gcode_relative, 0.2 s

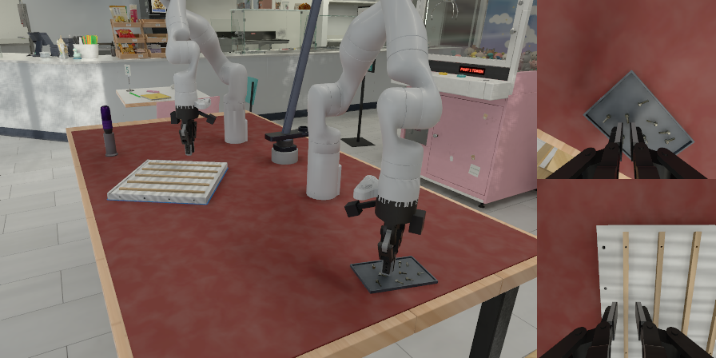R 351 -44 90, 0 -1 -100, 55 83 -1, 24. L 193 752 42, 0 0 -100, -83 -55 0, 9. Camera 730 1251 489, -44 -82 -36, -88 47 0

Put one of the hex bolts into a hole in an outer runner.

T2 G91 G1 X-0.7 Y-0.3 Z-1.6 A0.0 B0.0 C2.5 S9.6
